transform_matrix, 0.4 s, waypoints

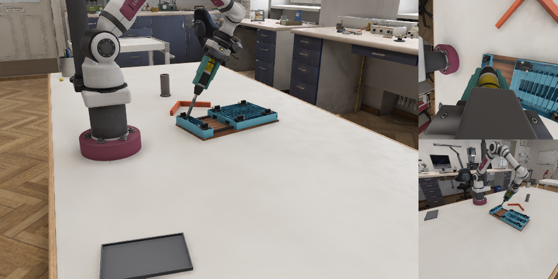R 319 107 899, -48 1 -88, 86 19 -47, 34. Camera -106 -1009 1186, 35 86 -38, 93 -38 0
matrix: -0.165 0.862 -0.479 0.319 0.981 0.193 0.009 0.107 0.100 -0.468 -0.878 0.899; gripper: 0.034

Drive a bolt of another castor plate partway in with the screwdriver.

matrix: -0.181 0.900 -0.396 0.307 0.978 0.208 0.026 0.100 0.106 -0.382 -0.918 0.922; gripper: 0.001
